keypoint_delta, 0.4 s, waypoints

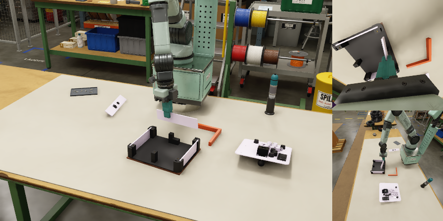R 11 691 1338, 8 100 -4, 62 -2 78, 2. Camera 829, 0 45 89, 100 0 0

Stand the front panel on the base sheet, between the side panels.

R504542508474501517463502514
